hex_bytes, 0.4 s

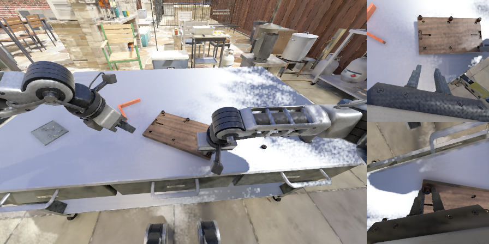R 95 398 246, -2 97 26, -100 0 -5, 19. L -187 298 277, 26 91 33, 79 0 -61, 33. Base. Head -2 45. Camera 449, 0 71 71, 100 0 0

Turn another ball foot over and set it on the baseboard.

8177F4823800800800DCF800800800800800800B3A800800800800800
